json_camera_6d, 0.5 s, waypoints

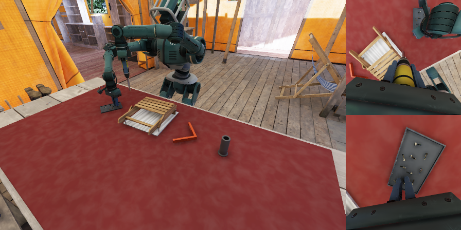R -414 -80 1130, 2 82 57, -86 -28 43, 9. L -282 -272 935, 2 82 57, -17 -56 81, 34. Base. Camera 598, -2 -82 -57
{"right": {"position": [-0.414, -0.080, 1.130], "rotation": [-0.506, 0.504, -0.700, -0.862, -0.275, 0.426], "gripper": 0.009}, "left": {"position": [-0.282, -0.272, 0.935], "rotation": [-0.985, 0.113, -0.129, -0.171, -0.563, 0.809], "gripper": 0.034}, "base": [0.000, 0.000, 0.000]}

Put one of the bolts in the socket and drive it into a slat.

{"right": {"position": [-0.413, -0.069, 1.136], "rotation": [-0.499, 0.506, -0.704, -0.866, -0.271, 0.420], "gripper": 0.009}, "left": {"position": [-0.282, -0.273, 0.935], "rotation": [-0.985, 0.113, -0.130, -0.171, -0.563, 0.808], "gripper": 0.000}, "base": [0.000, 0.000, 0.000]}
